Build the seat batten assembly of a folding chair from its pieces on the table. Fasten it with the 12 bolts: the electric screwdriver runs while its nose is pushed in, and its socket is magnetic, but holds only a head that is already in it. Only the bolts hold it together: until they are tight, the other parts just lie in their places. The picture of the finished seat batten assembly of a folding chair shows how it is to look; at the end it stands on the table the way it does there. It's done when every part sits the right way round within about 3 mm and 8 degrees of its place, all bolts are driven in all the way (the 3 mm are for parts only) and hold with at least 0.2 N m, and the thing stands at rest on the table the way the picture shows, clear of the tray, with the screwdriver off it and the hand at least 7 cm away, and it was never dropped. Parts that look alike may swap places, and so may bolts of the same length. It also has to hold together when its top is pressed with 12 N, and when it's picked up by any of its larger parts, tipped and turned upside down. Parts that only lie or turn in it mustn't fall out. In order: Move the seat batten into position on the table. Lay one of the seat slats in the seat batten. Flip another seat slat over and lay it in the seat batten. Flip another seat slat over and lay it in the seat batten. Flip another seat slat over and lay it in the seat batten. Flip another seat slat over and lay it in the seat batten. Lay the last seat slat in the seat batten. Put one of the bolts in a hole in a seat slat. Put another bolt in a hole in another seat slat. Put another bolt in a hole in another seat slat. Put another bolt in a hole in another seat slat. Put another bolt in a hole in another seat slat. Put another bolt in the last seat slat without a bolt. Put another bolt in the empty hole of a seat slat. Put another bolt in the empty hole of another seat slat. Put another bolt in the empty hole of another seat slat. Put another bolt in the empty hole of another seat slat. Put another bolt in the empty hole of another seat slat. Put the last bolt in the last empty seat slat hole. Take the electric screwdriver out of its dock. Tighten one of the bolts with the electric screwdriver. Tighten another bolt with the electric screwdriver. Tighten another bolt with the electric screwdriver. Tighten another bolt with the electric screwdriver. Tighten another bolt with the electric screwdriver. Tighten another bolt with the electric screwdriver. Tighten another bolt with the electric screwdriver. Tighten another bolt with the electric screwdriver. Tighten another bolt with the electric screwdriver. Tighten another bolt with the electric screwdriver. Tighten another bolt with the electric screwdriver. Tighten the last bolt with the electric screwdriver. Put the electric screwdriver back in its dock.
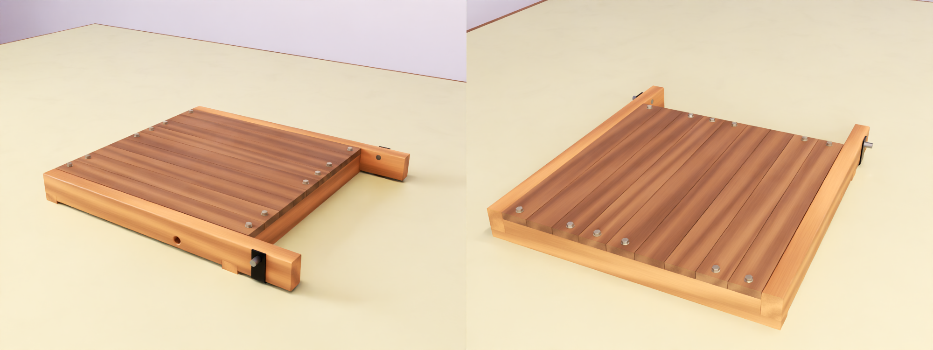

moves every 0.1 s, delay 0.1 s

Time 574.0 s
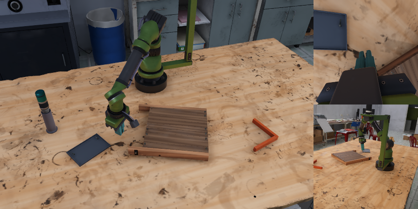C539 R462701456500598519546483587006e496603501

R526496514487489477500
R527495514488489477500
R528495515488489478500
R526496514488491480500
R522498513490493483500
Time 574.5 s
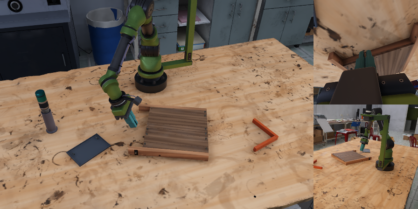C539 R475699463536593501523490597006e485594512

R516501510493494488500
R509504506496496493500
R504506503
hold
hold
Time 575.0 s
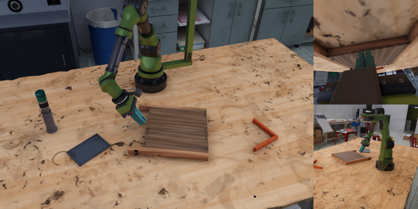C539 R485700468557582493511500599006e480593514

hold
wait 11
R501500500
R505501500
R509502499
R508503499
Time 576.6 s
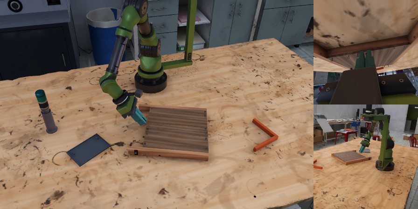C539 R485700468556582493512500599006e480593514

R506503499
R504502500
hold
R500500500
hold
